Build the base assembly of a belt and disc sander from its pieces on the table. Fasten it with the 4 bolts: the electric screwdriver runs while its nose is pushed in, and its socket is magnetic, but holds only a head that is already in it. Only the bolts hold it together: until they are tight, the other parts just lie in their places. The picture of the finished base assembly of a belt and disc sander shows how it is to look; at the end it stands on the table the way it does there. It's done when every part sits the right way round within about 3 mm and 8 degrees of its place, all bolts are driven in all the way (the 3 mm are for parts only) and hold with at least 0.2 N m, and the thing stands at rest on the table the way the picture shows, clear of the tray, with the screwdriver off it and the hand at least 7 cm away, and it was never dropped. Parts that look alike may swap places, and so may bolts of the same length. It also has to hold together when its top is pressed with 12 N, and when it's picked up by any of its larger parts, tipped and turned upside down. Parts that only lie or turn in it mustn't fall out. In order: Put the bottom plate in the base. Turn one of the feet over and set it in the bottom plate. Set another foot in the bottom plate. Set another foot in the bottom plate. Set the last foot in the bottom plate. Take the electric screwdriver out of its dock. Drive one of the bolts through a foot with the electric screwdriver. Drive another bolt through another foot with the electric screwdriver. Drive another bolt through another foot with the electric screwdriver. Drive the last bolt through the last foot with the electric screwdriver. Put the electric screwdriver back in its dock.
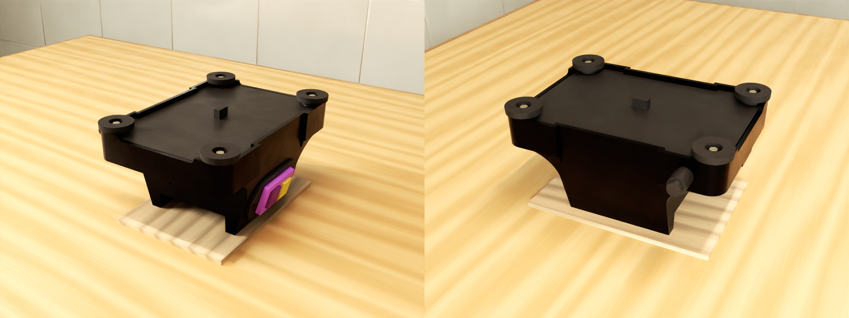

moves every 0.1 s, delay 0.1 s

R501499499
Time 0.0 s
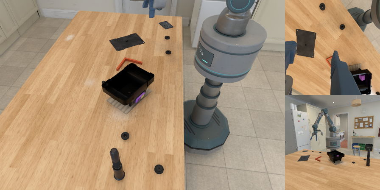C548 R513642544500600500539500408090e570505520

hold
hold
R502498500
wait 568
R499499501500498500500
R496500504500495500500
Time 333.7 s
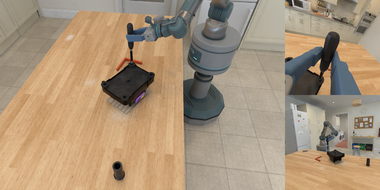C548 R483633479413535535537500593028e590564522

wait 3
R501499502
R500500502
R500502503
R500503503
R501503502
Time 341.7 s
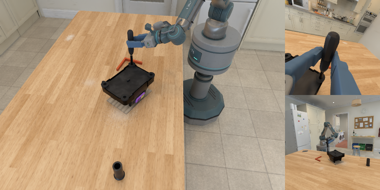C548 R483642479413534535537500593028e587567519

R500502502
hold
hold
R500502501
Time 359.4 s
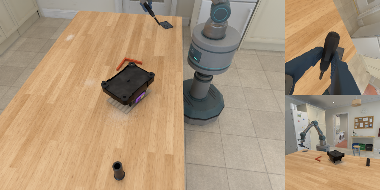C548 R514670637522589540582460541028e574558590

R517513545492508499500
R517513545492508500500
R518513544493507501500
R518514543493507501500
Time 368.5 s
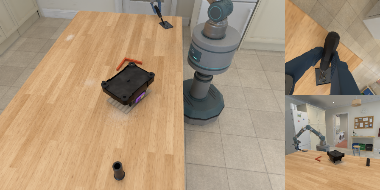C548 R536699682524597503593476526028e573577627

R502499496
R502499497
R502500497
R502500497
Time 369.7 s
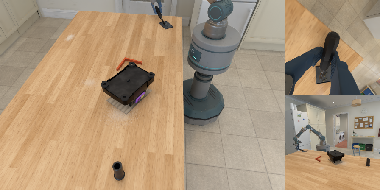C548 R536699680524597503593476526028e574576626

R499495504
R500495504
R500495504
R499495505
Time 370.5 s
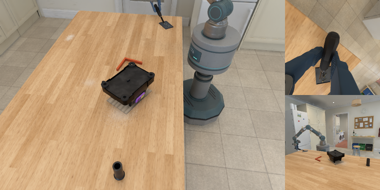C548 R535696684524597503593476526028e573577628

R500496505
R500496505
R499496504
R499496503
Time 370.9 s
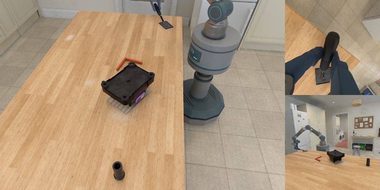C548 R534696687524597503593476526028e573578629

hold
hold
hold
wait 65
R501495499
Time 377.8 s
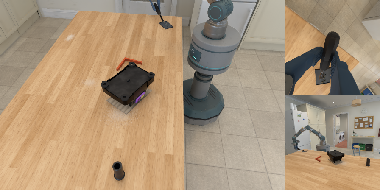C548 R534695687524597503593476526028e573578629

R501491498500501500500
R499484492500503500500
R495478481499508501500
R492475469499513503500
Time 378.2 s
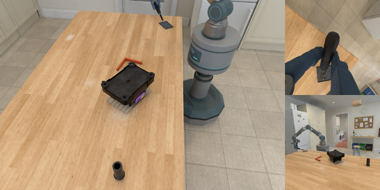C548 R532690684524597502595477521028e574575626

R490477460499516503500
R488479455498518502500
R488481453498519502500
R488482452497519502500
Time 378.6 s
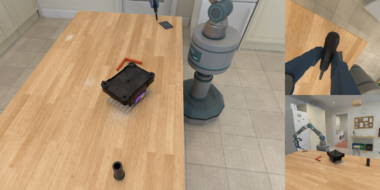C548 R527681665519598496598480495028e576567616

R489483451497519501500
R489484451496519500500
R489484451496518500500
R489484450496518500500
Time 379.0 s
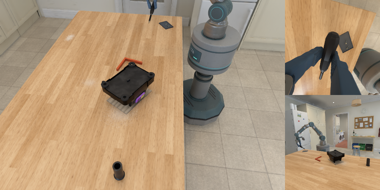C548 R522675644516598487593480469028e578561607

R489485449495519499500
R490485449495519498500
R491485449495518498500
R491484447494518497500
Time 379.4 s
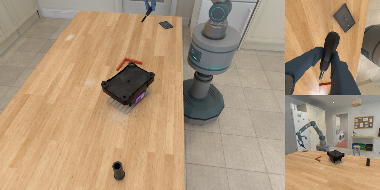C548 R517669622514596478580476445028e580557598

R491484447494518496500
R491485447494518496500
R492484447494518495500
R493484446494517494500
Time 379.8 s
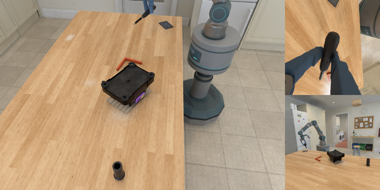C548 R513663599513594467560466428028e581555591

R493485446494516493500
R493484445494516492500
R494484445494516492500
R495484446494516491500
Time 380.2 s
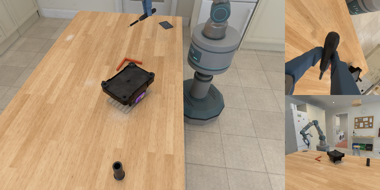C548 R510657576515589457537455419028e581553584

R496484446493516490500
R495484446494515490500
R496484445494514489500
R497484445494513488500
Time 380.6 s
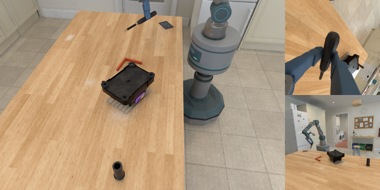C548 R508651552518583447509445417028e580554578

R497484446495513487500
R498484446495513487500
R499484446495512487500
R500484446496511486500
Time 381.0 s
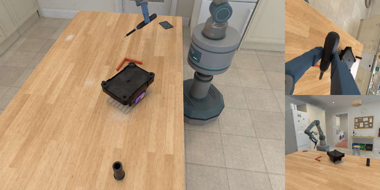C548 R507645529524575438482441421028e577555572

R499484446496511485500
R500484447496510484500
R501484448497509483500
R501484448497508483500
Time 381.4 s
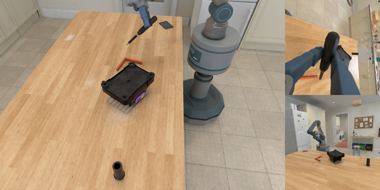C548 R507639506532566432457446428028e573558564

R502484448498508483500
R503485450498507483500
R503485450499507483500
R503486451499506482500
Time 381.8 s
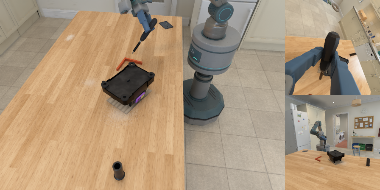C548 R508633484540556427437459434028e568563556

R503487452500505482500
R504488453500504481500
R504488453501503481500
R505491454502503482500
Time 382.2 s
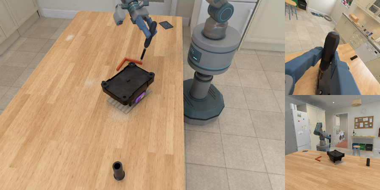C548 R510628463551544426425481437028e561571546

R505495456502502482500
R504502465501502485500
R503511479501501491500
R502512492500501496500
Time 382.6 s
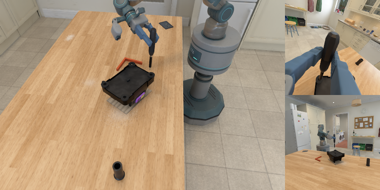C548 R511630448558535426422499438028e556581537

R501509499
R500504501
hold
hold
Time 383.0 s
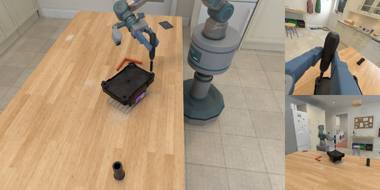C548 R511633447558535426421500439028e555582537

hold
hold
hold
hold
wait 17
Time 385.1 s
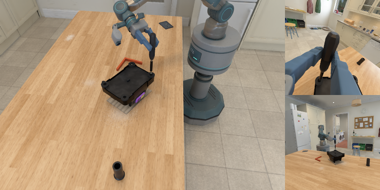C548 R511633447558535426421500439028e555582537

hold
hold
hold
hold
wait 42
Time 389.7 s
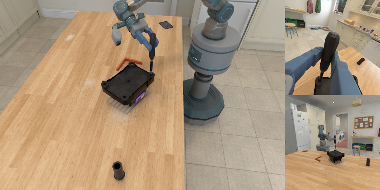C548 R511633447558535426421500439028e555582537

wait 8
R501499502
R501501503
R502502502
R502503502
R501504501
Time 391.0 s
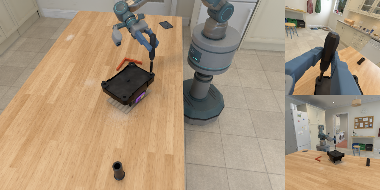C548 R512635448558535426421500439028e555582537

R501504501
R501503501
hold
R501500502
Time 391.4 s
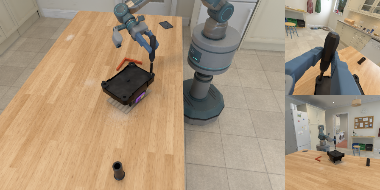C548 R512637448558535426421500439028e555583536

R501500502
R501501501
R501501501
R501501501
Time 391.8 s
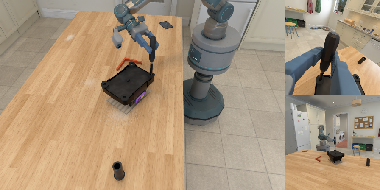C548 R512638448558535426421500439028e554583536

R501500501
R501500501
R501501501
R501501501
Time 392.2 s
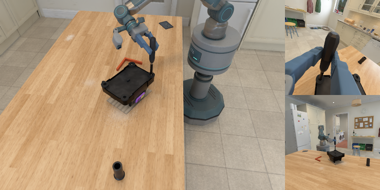C548 R512639448558535426421500439028e554583536

R501501501
R501501501
hold
R501499501
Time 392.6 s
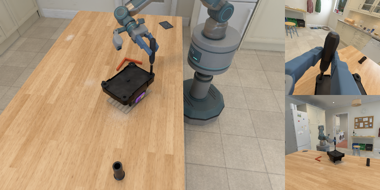C548 R512640448558535426421500439028e554584536

R501499501
hold
hold
hold
R501498501
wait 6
R501499501
hold
R501500501
R501501501
R501502501
hold
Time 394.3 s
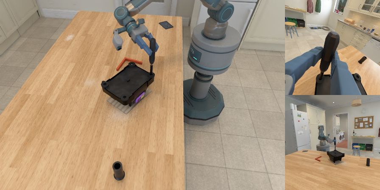C548 R512640448558534426421500439028e554584536

hold
hold
R501502500
hold
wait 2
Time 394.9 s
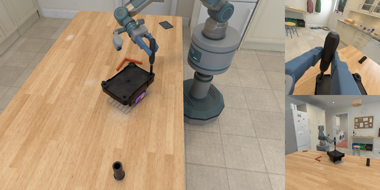C548 R512641448558534426421500439028e554584536

R501502501
hold
hold
hold
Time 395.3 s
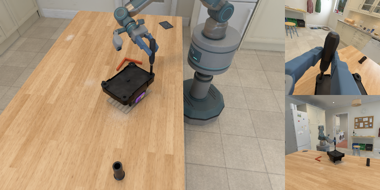C548 R511641448558534426421500439028e553584536

hold
R502502501
hold
R501502500
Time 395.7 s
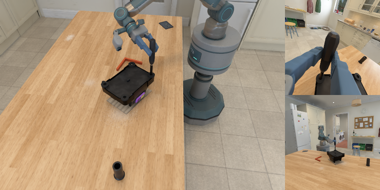C548 R512641448558534426421500439028e554584536

R501502500
hold
hold
R501502501
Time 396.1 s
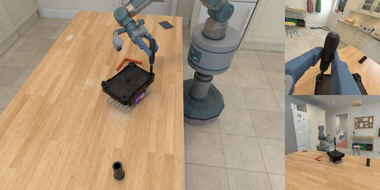C548 R512641448558534426421500438028e553585536

hold
hold
hold
R502502501
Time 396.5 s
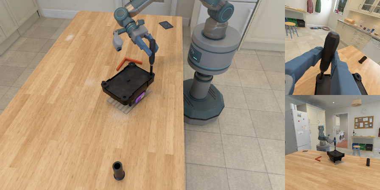C548 R511641448558534426421500439028e553585536

hold
R501502500
R501502500
hold
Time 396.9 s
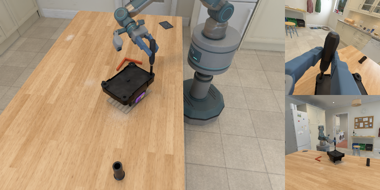C548 R512642448558534426421500438028e553585536

R501502501
hold
R501502501
hold
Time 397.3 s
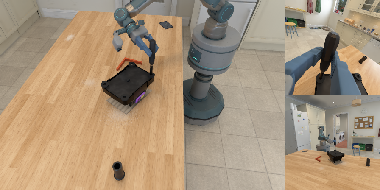C548 R511642448558534426421500439028e553585536

hold
R502502500
hold
R501502501
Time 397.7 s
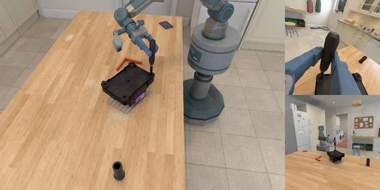C548 R512642448558534426421500439028e553585536

R501502501
hold
hold
R501503501
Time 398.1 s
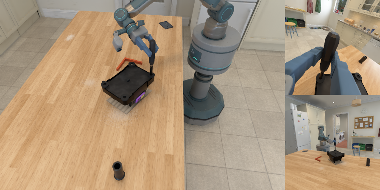C548 R512642448558534426421500439028e553585536

hold
hold
hold
hold
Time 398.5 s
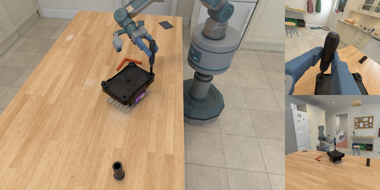C548 R511642448558534426421500439028e553585536

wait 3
R502503500
hold
hold
R501502501
R501501501
